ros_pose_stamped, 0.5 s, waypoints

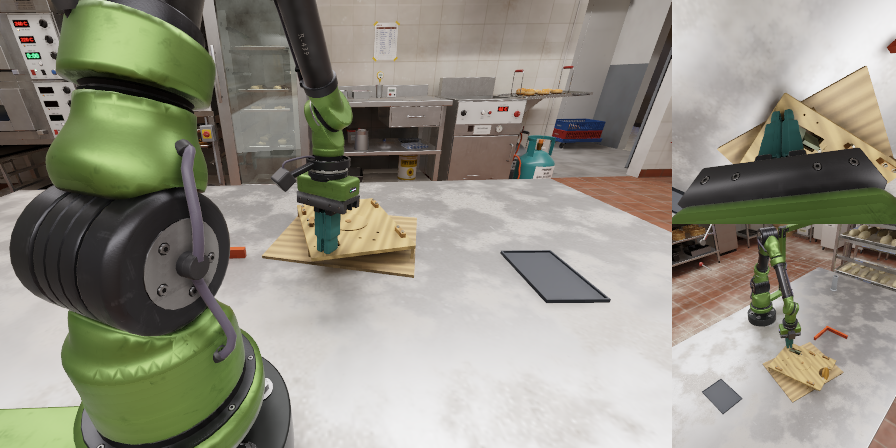R 307 -119 49, -4 3 -100, 60 80 0, 5. Camera -174 -122 314, 90 -2 -43, -3 -100 -1
pose: {position: {x: 0.3070, y: -0.1194, z: 0.0492}, orientation: {x: -0.317, y: -0.948, z: -0.010, w: 0.024}}
gripper: {position: 0.0049}

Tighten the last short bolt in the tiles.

pose: {position: {x: 0.3081, y: -0.1181, z: 0.0482}, orientation: {x: -0.485, y: -0.874, z: -0.015, w: 0.022}}
gripper: {position: 0.0065}
